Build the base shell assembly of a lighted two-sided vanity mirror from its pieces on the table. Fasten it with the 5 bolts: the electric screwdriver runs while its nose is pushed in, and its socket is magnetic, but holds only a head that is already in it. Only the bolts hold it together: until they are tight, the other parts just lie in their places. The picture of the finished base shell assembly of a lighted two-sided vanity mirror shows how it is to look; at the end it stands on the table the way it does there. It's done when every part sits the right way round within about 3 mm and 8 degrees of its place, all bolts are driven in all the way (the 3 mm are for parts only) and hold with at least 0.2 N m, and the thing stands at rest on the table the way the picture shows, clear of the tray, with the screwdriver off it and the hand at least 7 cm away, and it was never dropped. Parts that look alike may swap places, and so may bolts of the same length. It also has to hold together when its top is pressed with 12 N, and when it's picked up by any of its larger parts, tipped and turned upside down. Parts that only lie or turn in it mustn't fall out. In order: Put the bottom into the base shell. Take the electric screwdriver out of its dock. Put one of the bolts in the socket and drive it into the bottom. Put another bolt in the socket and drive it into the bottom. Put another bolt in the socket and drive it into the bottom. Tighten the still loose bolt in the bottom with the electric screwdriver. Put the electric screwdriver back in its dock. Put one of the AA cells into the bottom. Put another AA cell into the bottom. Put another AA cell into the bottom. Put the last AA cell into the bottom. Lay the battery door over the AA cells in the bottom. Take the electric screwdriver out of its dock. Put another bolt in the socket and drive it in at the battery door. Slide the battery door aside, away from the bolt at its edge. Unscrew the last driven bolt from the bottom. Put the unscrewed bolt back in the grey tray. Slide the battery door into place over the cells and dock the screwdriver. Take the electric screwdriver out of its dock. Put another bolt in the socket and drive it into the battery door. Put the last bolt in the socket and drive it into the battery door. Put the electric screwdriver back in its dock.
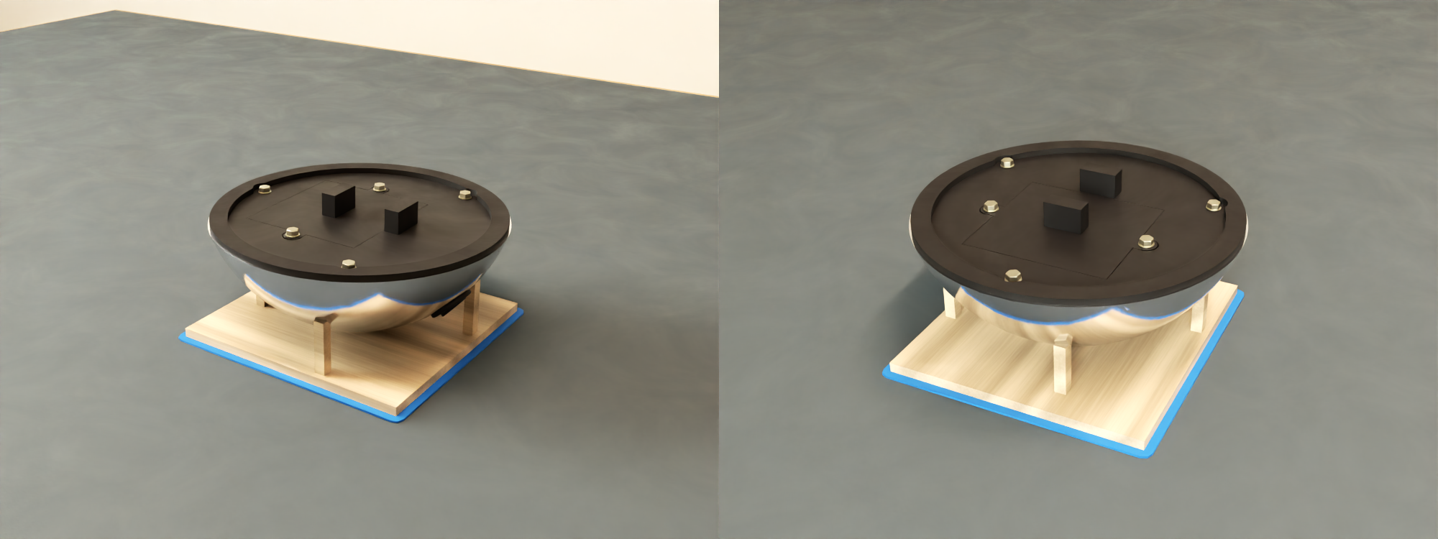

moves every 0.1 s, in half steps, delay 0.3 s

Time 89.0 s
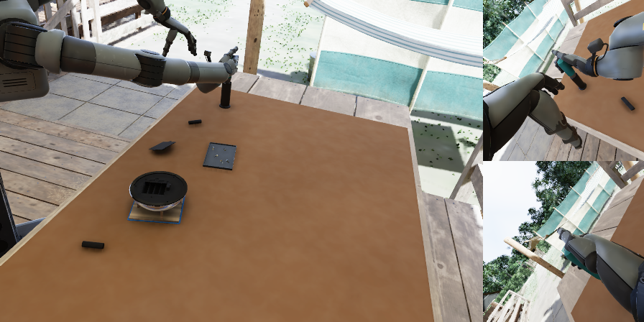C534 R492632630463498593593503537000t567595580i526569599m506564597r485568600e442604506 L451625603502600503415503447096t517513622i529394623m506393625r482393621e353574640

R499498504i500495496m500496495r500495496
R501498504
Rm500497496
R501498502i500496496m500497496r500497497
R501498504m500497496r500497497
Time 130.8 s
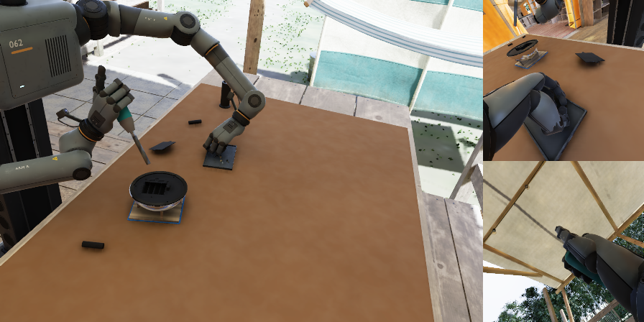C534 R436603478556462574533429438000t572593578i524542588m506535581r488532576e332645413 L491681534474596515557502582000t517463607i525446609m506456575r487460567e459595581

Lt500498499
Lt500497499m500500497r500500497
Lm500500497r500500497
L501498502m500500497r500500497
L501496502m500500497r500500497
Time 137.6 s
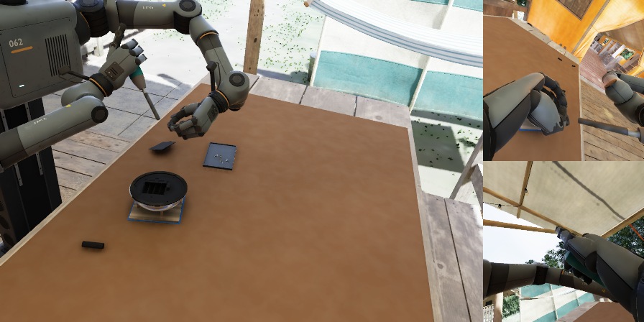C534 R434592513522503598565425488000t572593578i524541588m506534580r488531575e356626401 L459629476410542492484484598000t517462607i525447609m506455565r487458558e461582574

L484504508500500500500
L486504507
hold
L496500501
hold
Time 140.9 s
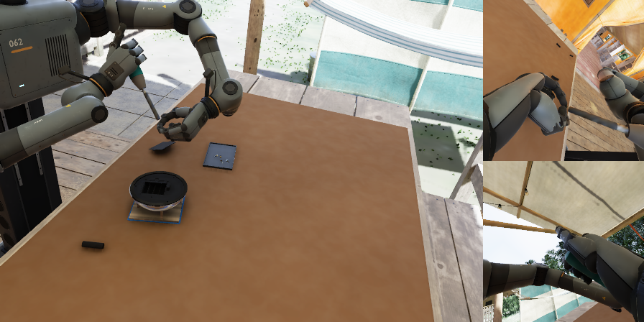C534 R434592513522503598565425488000t572593578i524541588m506534580r488531575e356626401 L454630479404528500491467594000t517462607i525447609m506455565r487458558e461583573

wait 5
L498500501
hold
L496500501
L496500501499498498500
L498498501500498494500
L498498501499496490500
L498498501498494488500
L501496502497492484500
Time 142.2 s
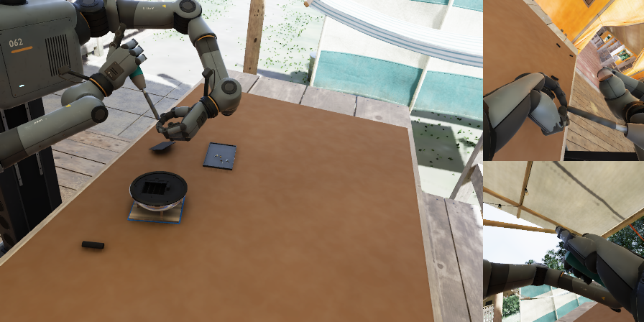C534 R434592513522503598565425488000t572593578i524541588m506534580r488531575e356626401 L453630479404528499490467594000t517462607i525447609m506455565r487458558e461582574

L501496502497490480500
L501496502497488480500
L501494502496490482500
Rr500500495 L501496502498496488500
L502496499500498494500
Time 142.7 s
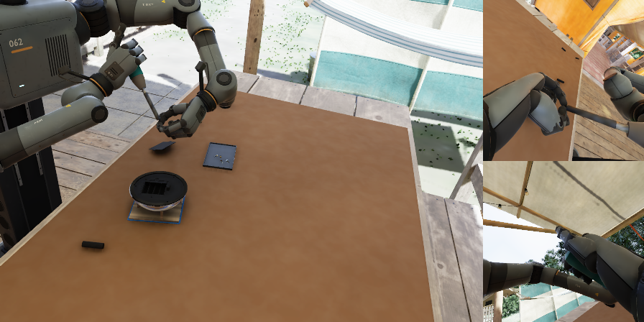C534 R434592513522503598565425488000t572593578i524541588m506534580r488531574e356626401 L453630479409541493480471594000t517462607i525447609m506455565r487458558e460579579

Ri500499492 L502498499
hold
hold
Rr500500495
hold
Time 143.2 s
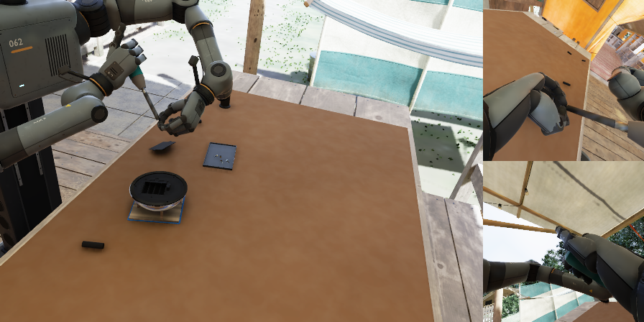C534 R434592513522503597565425488000t572593578i524541588m506534580r488531574e356626401 L453630479414549488472475593000t517462607i525447609m506455565r487458558e458576582

L498500501499498503500
L498500501497494503500
Rr500500494 L499500503494490506500
L499500504489484510500
L499500504485480512500
L499502503482476515500
L497502503483474517500
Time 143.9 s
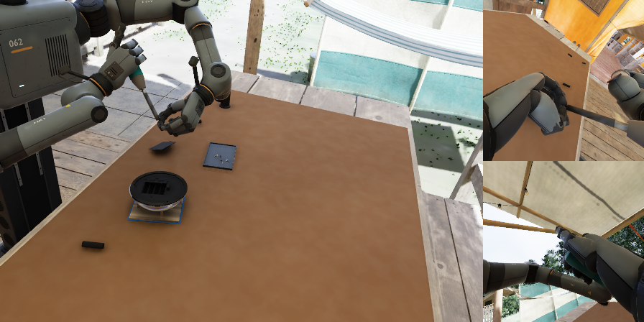C534 R434592512522503598565425488000t572593578i524541588m506534580r488530574e356626401 L453630479413546483469476592000t517462607i525447609m506455565r487458558e457578584

L497502503485476516500
L499500503486478514500
L498500501489482510500
L498502501492488507500
hold
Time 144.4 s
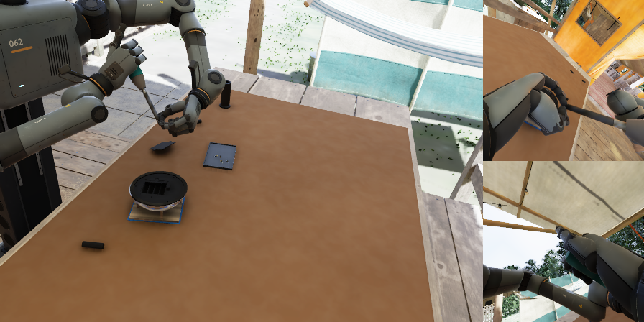C534 R434592513522503598565425488000t572593578i524541587m506534580r488530574e356626401 L453629479414530459453485587000t517462607i525447609m506455565r487458558e453584594

hold
hold
hold
hold
L498498501498498501500
L499498503497494503500
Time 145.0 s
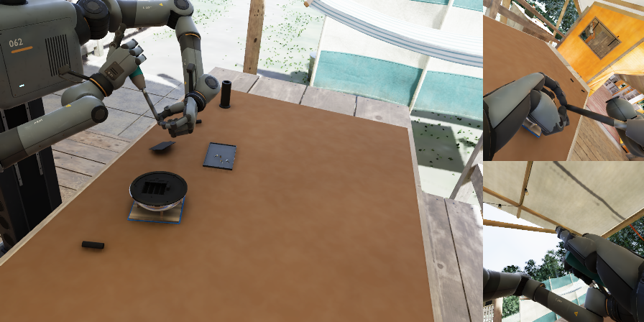C534 R434592513522503598565425488000t572593578i524541587m506534580r488530574e356626401 L453629479417523449446487583000t517462607i525447609m506455565r487458558e451586597

Rm500501492 L499500503494490506500
L497500503488486508500
L497502503485480512500
Ri500499492 L496502501484476514500
L496502501485476516500
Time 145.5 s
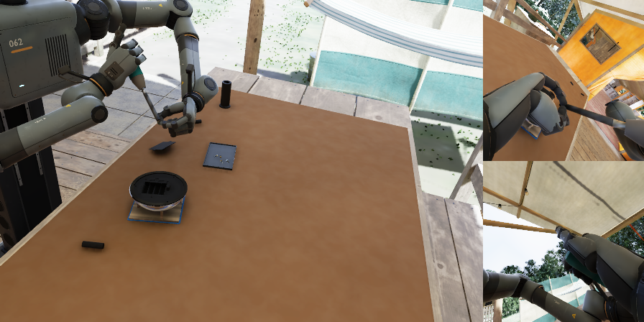C534 R434592513522503598565425488000t572593578i524541587m506534580r488530574e356626401 L453629479419518444442489581000t517462607i525447609m506455565r487458558e450587599

L496502501485476516500
L496502501486478514500e481532519
Re500500500 L496502501487482511500
L498500501490486508500
Rm500501492
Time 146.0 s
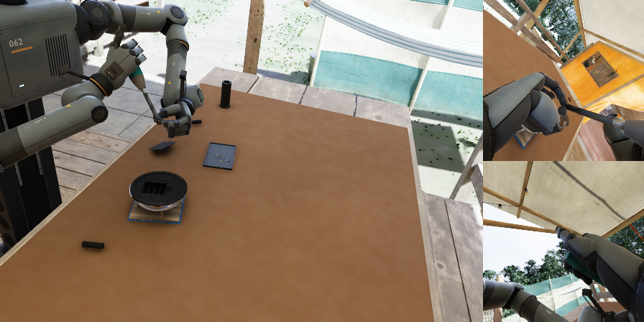C534 R434592513522503598565425488000t572593578i524540587m506534580r488530574e356626401 L453629479432499427427491568000t517462607i525447609m506455565r487458558e445596605

L498502501
hold
hold
hold
hold
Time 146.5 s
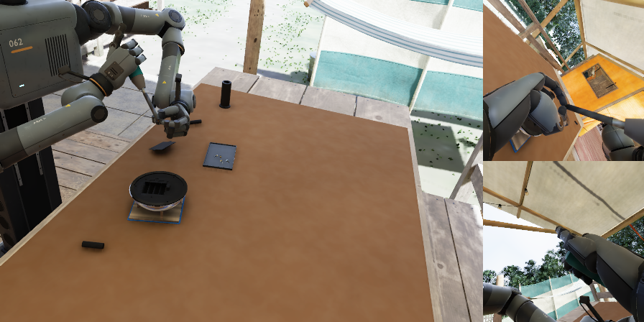C534 R434592513522503598565425488000t572593578i524540587m506534580r488530574e356626401 L453629479438491422422491562000t517462607i525447609m506455565r487458558e442600607

L498498501497496503500
L498498501494490506500
L496500501491486510500
L496500501487482511500
L496500501484478514500
L496502501484474514500
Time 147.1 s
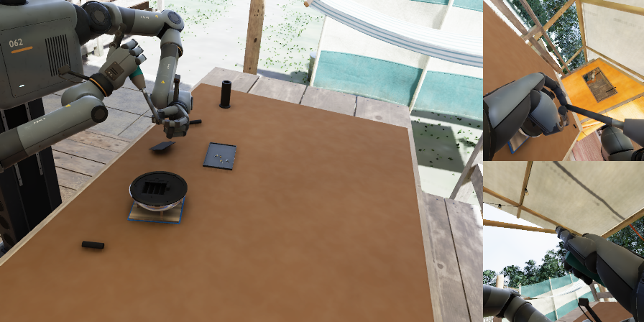C534 R434592513522503598565425488000t572593578i524540587m506534580r488530573e356626401 L453628479442487419420491559000t517462607i525447609m506455565r487458558e441601608

L496502501484474514500
L498502501484476514500i500503499
L498502501488482513500
L497502499493488509500
L497500499495492504500
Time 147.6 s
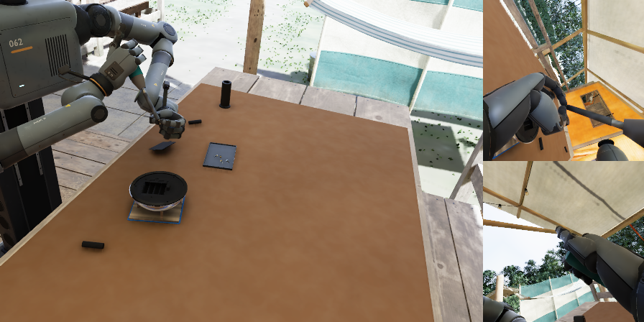C534 R434592513522503598565425488000t572593578i524540587m506534580r488530573e356626401 L453628479464468412410487542000t517462607i525447609m506455565r487458558e435613610

Li500503499
hold
Lt501498499
Li500503498
Li500503498
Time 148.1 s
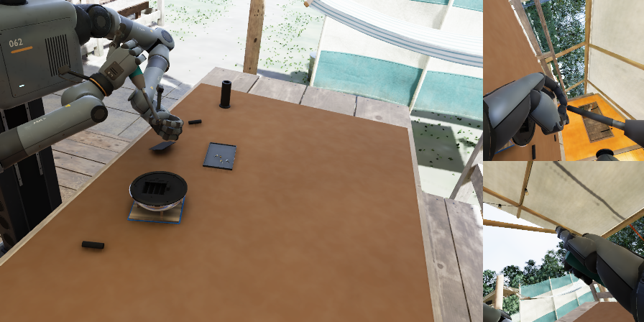C534 R434592513522503598565425488000t571593578i524540587m506534580r488530573e356626401 L453628479473462412407485535000t518460606i524447609m506455565r487458558e432619609

Li500503499
L500500500t500499500i500502499m500501502r500500501
Lt500500501r500501502
L499502498t500501501m500501503r500501503
L501502497m500500503r500501503
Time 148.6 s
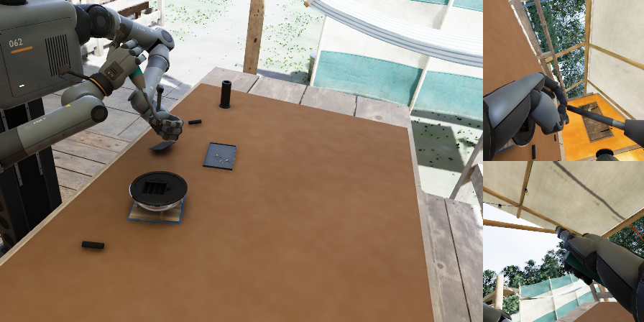C534 R434592513522503598565425488000t571593578i524540587m506534580r488530573e356626401 L453628479473462412407485535000t518460606i524448609m506455565r487458558e432619609

L501502497m500500503
L502502499r500500502
L502504499m500500502
L503506497r500500502
L506508494
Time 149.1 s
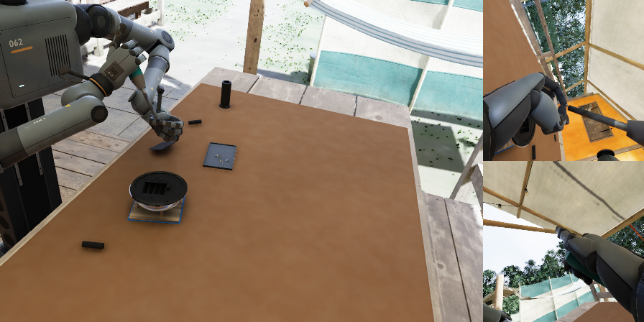C534 R434592513522503598565425488000t571593578i524540587m506534580r488530573e356626401 L454629478473462412408485535000t518460606i524449609m506456570r487459562e432619609

L513508495m500500501
L522508496
L527504497
L525498499
L526496501
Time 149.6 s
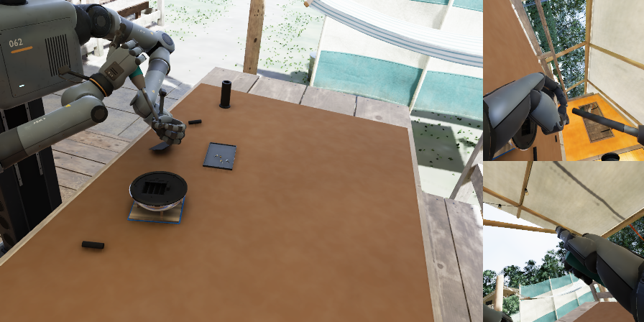C534 R434592513522503598565425488000t571593578i524540587m506534580r488530573e356626401 L456631477473462412407485535000t518460606i524449609m506456571r487459564e433621608

L524494502
L518496502
hold
hold
hold
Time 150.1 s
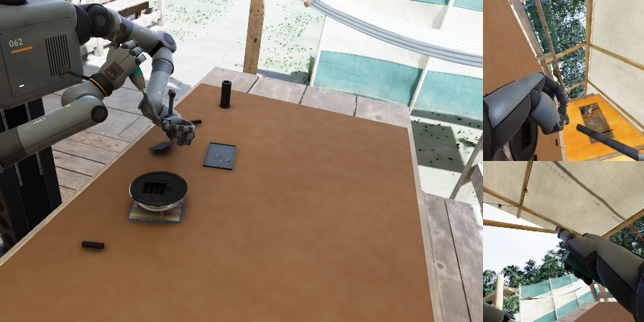C534 R434592513522503598565425488000t571593578i524540587m506534580r488530573e356626401 L463630477473462412408485535000t518460606i524449609m506456572r487459564e435620606

L500500500
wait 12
L503500503505504496500
L512500509511506494500
L524500515516506490500
L536502523519508489500
L548504534522508486500
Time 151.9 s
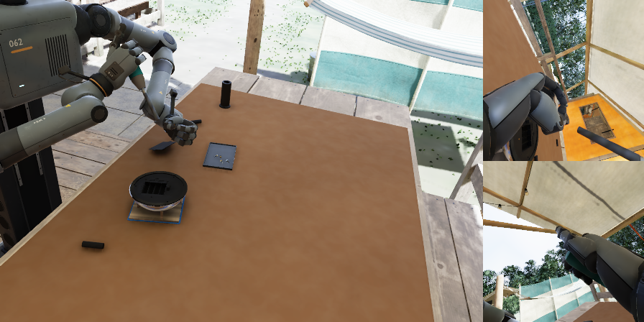C534 R434592513522503598565425488000t571593578i524540587m506534580r488530573e356626401 L464631478471464411408486536000t518460606i524449609m506456572r487459564e435617607

L558506543526508482500
L564510547529508481500
L567512550532506482500
L566514553532504482500
L562514554529502481500
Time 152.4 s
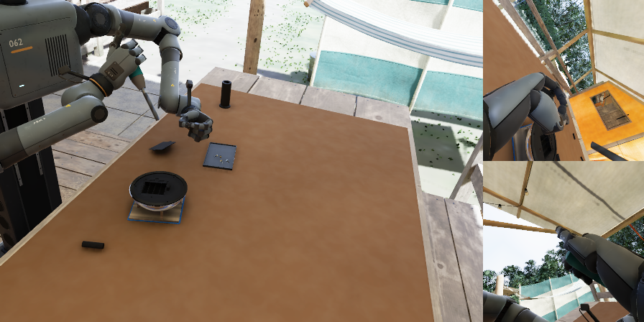C534 R434592513522503598565425488000t571593578i524540587m506534580r488530573e356626401 L474632485462484409409489540000t518460606i524449609m506456572r487459564e438605610

L559516551529500481500
L556520550532498482500
L549524548532496482500
L540524545531494485500
L534526541531492485500
